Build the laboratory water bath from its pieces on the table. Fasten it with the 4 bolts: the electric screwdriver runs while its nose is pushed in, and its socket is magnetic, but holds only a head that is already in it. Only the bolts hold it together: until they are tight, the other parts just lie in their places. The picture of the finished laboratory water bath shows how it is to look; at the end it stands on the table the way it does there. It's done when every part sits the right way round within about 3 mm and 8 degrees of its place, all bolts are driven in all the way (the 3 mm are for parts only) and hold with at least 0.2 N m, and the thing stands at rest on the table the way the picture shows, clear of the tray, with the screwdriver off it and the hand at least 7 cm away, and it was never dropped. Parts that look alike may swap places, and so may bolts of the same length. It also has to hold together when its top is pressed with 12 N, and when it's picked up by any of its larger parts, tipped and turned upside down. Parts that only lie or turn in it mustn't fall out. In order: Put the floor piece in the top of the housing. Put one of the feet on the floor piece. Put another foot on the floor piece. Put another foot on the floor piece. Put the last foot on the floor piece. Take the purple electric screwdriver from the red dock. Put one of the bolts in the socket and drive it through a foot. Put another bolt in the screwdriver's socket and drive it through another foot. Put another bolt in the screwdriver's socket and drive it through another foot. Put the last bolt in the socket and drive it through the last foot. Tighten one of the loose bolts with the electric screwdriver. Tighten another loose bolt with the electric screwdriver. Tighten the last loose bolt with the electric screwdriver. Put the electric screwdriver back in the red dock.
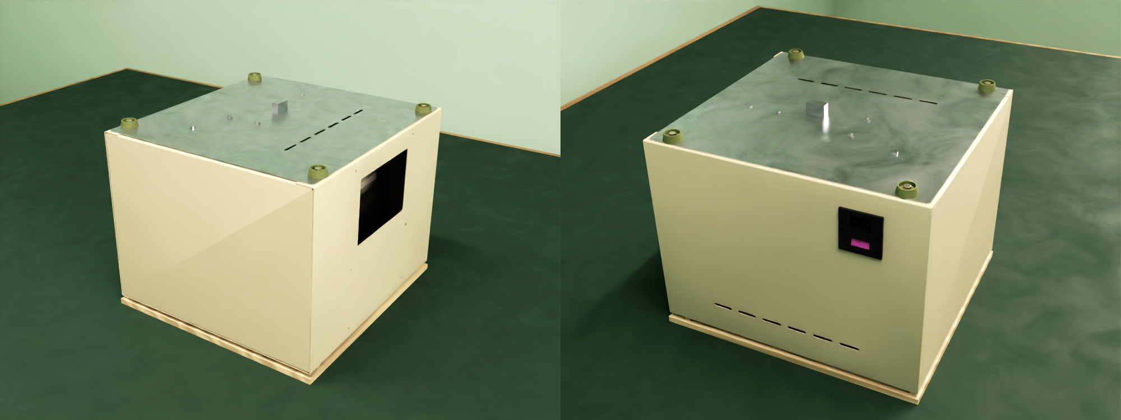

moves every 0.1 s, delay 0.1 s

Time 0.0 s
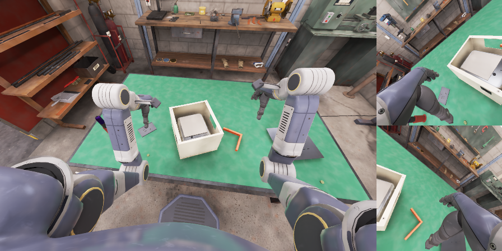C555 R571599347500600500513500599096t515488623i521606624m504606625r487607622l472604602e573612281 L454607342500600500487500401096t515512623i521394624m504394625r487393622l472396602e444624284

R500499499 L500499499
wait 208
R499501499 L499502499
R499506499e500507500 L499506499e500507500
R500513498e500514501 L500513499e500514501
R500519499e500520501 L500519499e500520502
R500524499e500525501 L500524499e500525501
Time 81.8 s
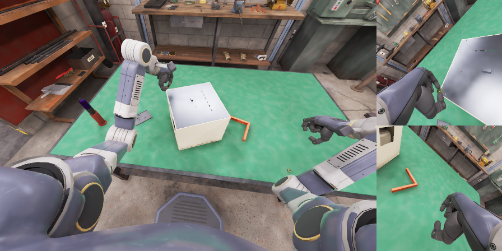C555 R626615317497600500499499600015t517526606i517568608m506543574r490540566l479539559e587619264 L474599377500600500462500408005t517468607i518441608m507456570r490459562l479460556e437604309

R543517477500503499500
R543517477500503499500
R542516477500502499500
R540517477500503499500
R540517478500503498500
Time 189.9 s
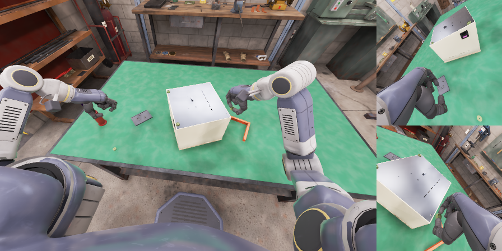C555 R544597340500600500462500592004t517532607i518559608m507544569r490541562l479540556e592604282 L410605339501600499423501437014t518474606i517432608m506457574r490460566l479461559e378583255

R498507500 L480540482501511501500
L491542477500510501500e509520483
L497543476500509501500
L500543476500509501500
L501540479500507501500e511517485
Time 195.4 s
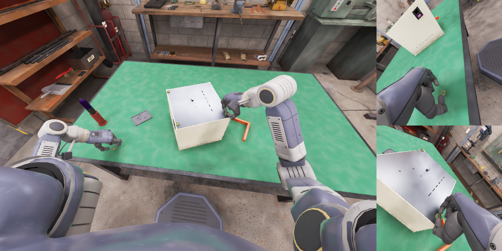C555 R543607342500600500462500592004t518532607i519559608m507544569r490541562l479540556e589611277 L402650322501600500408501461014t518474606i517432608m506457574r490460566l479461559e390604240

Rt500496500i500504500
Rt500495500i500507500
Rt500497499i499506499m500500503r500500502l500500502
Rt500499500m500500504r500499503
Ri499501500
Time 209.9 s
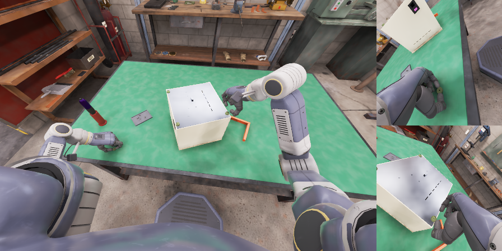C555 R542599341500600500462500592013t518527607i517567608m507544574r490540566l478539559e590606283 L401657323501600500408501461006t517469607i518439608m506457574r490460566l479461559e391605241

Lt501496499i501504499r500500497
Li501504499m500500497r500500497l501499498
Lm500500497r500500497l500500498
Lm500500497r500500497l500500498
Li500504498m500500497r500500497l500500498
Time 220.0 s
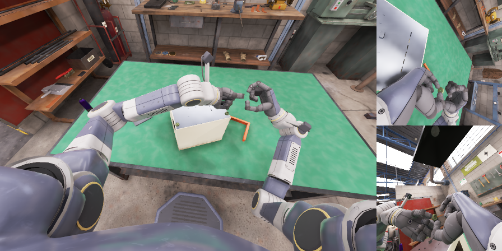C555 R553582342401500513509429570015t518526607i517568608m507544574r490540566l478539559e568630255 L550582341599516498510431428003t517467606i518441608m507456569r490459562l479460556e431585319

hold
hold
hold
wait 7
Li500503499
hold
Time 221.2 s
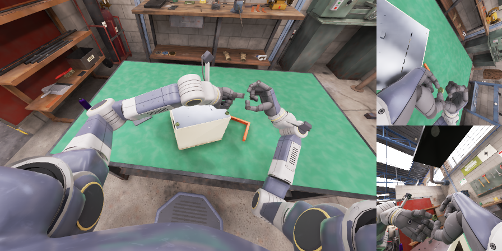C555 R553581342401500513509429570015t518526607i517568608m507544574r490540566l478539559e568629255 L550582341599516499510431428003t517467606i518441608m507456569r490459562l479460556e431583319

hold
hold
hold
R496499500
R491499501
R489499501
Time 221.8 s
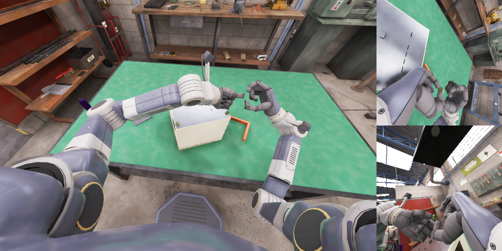C555 R552581342401500513509429570015t518526607i517568608m507544574r490540566l478539559e568629255 L550582341599516499510431428003t517467606i518441608m507456569r490459562l479460556e431583319

R490499501
R491499500
R492500500
R494500500
hold
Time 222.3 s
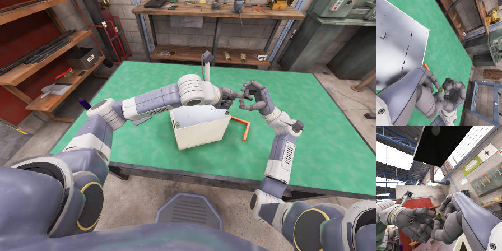C555 R547581343401500513509429570015t518526607i517568608m507544574r490540566l478539559e567630255 L550582341599516499510431428003t517467606i518441608m507456569r490459562l479460556e431583319

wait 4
Rt500505500i501494500
hold
Ri500494500
Rt500502500i500494500
Ri501495500
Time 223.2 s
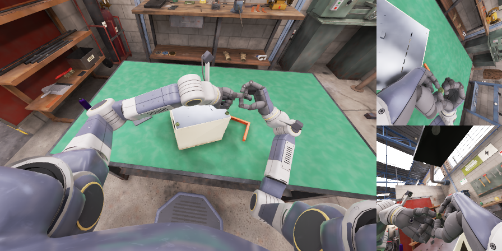C555 R547581343401500513509429570008t518530607i518562608m507544574r490540566l478539559e567630255 L550582341599516499510431428003t517467606i518441608m507456569r490459562l479460556e431583319

Rt500502500i501494500
Rt500503499i500500499 Lt501500500
Rt500501500i500498499
Rt500502498i500496497m500500499r500500499l501500499
Ri501494498m500500497r500500497l501501497
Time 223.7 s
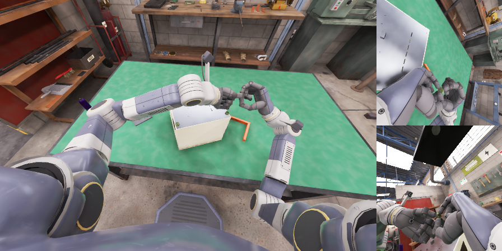C555 R547581343401500513509429570005t518532607i518560609m507544574r490540566l478539559e567630255 L550582341599516499510431428003t518467606i518441608m507456569r490459562l479460556e431583319

hold
Ri501495498m500500497r500500497l500500497
Rm500500497r500500497l500500498
Rm500500497l500500498
Rm500500497r500501498l500501498
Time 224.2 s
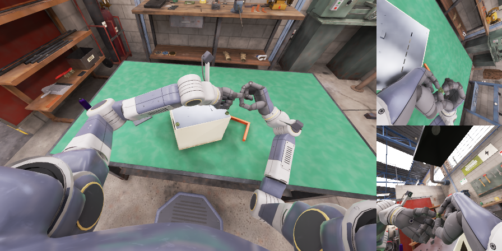C555 R547581343401500513509429570004t518532606i518559609m507544570r491540562l479539555e567630255 L550582341599516499510431428003t518467607i518442608m507456569r490459562l479460556e431583319

hold
Rr499501498
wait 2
Rt500501499 Li500501500
Ri501496498r500500501l500500501 Li500499500
Rm500500501 Lt500502500i500498500
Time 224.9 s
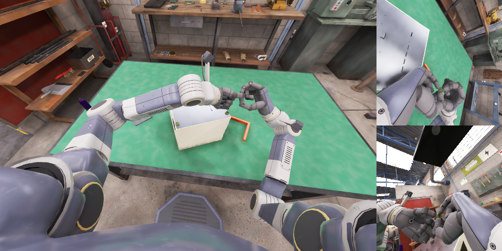C555 R547581343401500513509429570004t518532606i518559609m507544567r490541559l479540553e567630255 L550582341599516499510431428003t518467607i518442608m507456569r490459562l479460556e431583319

Rt499500500 Lt500504501i500497500
Rr500500501l500500501 Lt500505500i499496500
Ri500497498m500500501 Lt500507502i499492500m500500501r500500501l500500501
Rt500501499r500500501 Lt499504500m500500503r500500502l500500502
Rm500500501l501499501 Lt499502499m500500504r500501503
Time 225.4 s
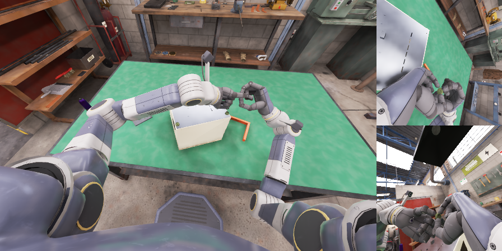C555 R547581343401500513509429570005t517531607i519558608m507544568r490541561l478540555e567630255 L550582341599516499510431428012t518473607i518436608m507456570r490459562l479460556e431583319

Rr500500501 Lr500501503l500500502
Ri500498499m500500501 Lr500500502
Lr500500501
Lm500500501l501501501
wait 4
L499499499
L496499500
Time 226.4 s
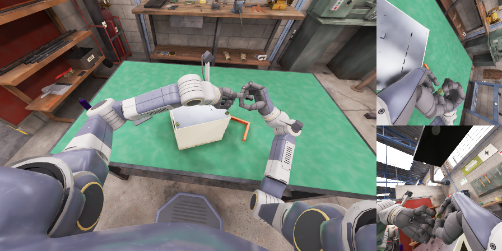C555 R547581343401500513509429570004t517531607i518558608m507544569r490541562l479540556e567630255 L550582341599516499510431428016t517475606i517432608m507456574r490460566l479461559e431583319

L492500500
L489500500
L487500500
Ri500498500 L483500501
L483500500e483502493
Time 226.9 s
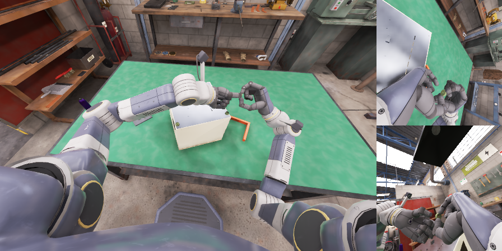C555 R547581343401500513509429570004t517531607i518558608m507544569r490541562l479540556e567630255 L546582342599516499510431428016t517475606i517432608m507456574r490460566l479461559e427584318

L489500500
hold
hold
hold
hold
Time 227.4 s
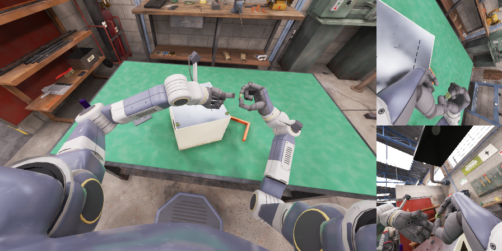C555 R547582343401500513509429570004t517532607i518558609m507544569r490541562l479540556e567630254 L541583342599516499510431428016t517475606i517432608m507456574r490460566l479461559e423585316

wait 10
R500499499 L499498499
R505498501500500497500 L496491499500501501500
R509497504499501494500 L491486499500503503500
R506494511498502490500 L481488499501506507500
R500491517497502485500 L470493499502509511500e476479496
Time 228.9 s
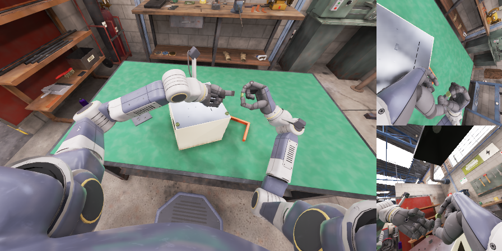C555 R549581344401504514507430571004t517532607i518558609m507544569r490541562l479540556e569629256 L539579342598518497510431428016t517475606i517432608m507456574r490460566l479461559e421582317

R493488520497503483500 L461499499502511513500
R490487522496503482500 L457503498503511513500
R487487523496503482500 L456504497504511513500
R487487524497503482500 L457504497505511513500e474490485
R486488524497504481500 L457505498507511513500
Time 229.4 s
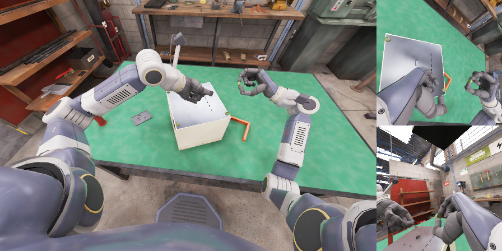C555 R546577356408536516488435575004t517532607i518558609m507544569r490541562l479540556e579621269 L518580341590540481512437423016t517475606i517432608m507456574r490460566l479461559e407575311

R486489524496504481500 L456505498508511513500
R486490523496503482500 L456504498509511512500e477494480
R486492523496503482500 L456503498509511512500
R486495522496503482500e509467524 L457504497509511512500
R487498521496503482500 L458504497509511512500
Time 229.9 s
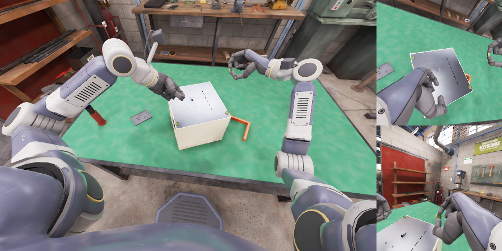C555 R540572370427566517472448581004t517532607i518558609m507544569r490541562l479540556e587605285 L494583340572563472508452412016t517475606i517432608m507456574r490460566l479461559e393570300

R488502520496504482500 L459504496509511511500
R488506519496503482500 L459504496509511511500
R489509518496503482500 L459504496509510512500e485498476
R489513517495503482500 L460505496509510512500
R490518515495503482500 L459505496510511512500
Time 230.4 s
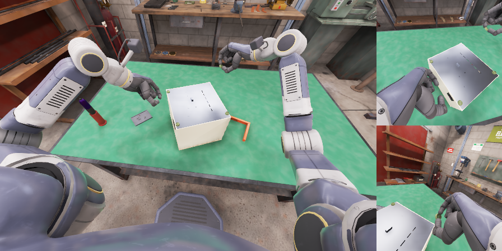C555 R534576381455588513462467586004t517532607i518558609m507544569r490541562l479540556e588589296 L470586339551581472498469405016t517475606i517432608m507456574r490460566l479461559e384571287

R490523513495503482500 L458504496510511511500e488502473
R491526512495503483500 L458503495509510511500
R492527511495503484500 L457503495509510512500
R494526510495503485500 L458504495509511512500
R495524508496503488500e486489508 L459506495509511512500e495506471
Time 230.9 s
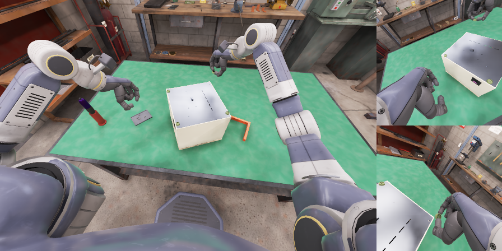C555 R530588389486599505459490591004t517532607i518558609m507544569r490541562l479540556e581579304 L446589337527594481484485403016t517475606i517432608m507456574r490460566l479461559e378572271

R497520504498502492500 L461506496509510511500
R500515501499501496500 L465507495509510511500
R501508499 L471508496508509510500
L477508497507507508500
L486508498506505505500e502508485
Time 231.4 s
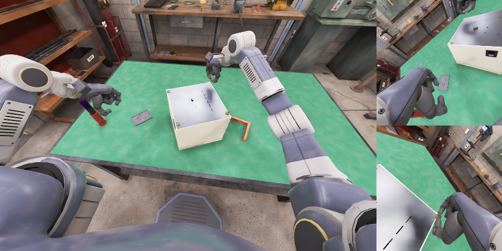C555 R529599392500600500461500592004t517532607i518558609m507544569r490541562l479540556e576578306 L424594336505600494467496406016t517475606i517432608m507456574r490460566l479461559e377578256

L494507498504504503500
L498504498
hold
hold
hold
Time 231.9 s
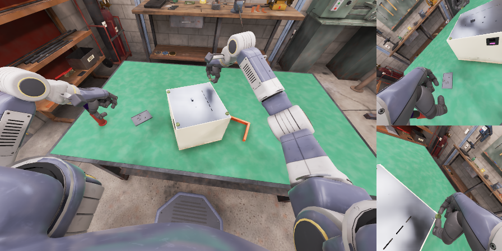C555 R529599392499600500461500592004t517532607i518558609m507544569r490541562l479540556e576578306 L420597336500600500462500407016t517475606i517432608m507456574r490460566l479461559e378582251

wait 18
R501500499
R501502499
R500505499
R499507499
R499508499
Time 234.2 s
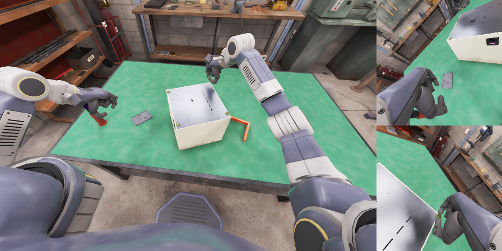C555 R529601392499600500461500592004t517532607i518558609m507544569r490541562l479540556e576579306 L420597336500600500462500407016t517475606i517432608m507456574r490460566l479461559e378582251

R500508499
R501507499
R501506499
R501505499
R501504499
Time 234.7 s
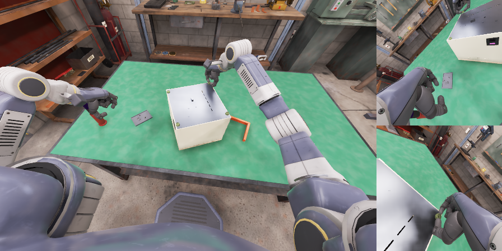C555 R529605392499600500461500592004t517532607i518558609m507544569r490541562l479540556e576581305 L420597336500600500462500407016t517475606i517432608m507456574r490460566l479461559e378582251

R501503499
hold
hold
Ri501498498
hold
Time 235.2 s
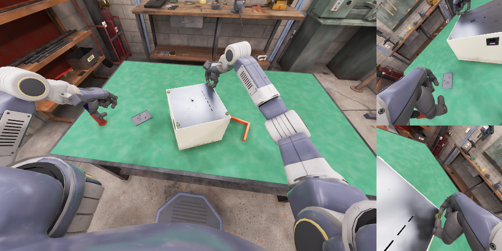C555 R529606392499600500461500592004t517532607i518558609m507544569r490541562l479540556e576582305 L420597336500600500462500407016t517475606i517432608m507456574r490460566l479461559e378582251

hold
Ri500498499
Ri500499500
Rt500499500i500500501
Rt500498500i500502500
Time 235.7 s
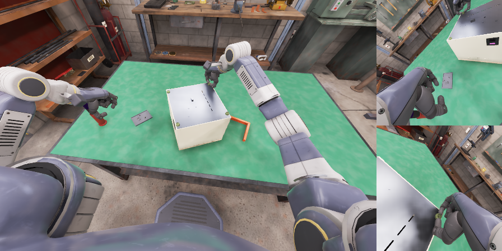C555 R529606392499600500461500592004t517532606i519558608m507544569r490541562l479540556e576582305 L420597336500600500462500407016t517475606i517432608m507456574r490460566l479461559e378582251

Rt500497500i500503499
Rt500496501i500504499
Rt500496500i499507500m500500501r500500501l500500501
Rt500499500m500500503r500500502l500500502
Rm500500504
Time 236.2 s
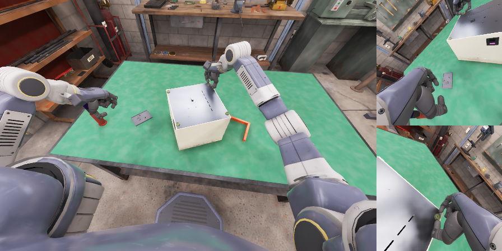C555 R529606392499600500461500592013t517526607i518565608m507544570r490541562l479539556e576582305 L420597336500600500462500407016t517475606i517432608m507456574r490460566l479461559e378582251

Rr500500502l500500502
Rr500500502l500500502
Rm499500501
Rr500499501
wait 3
R500496499
R500492499
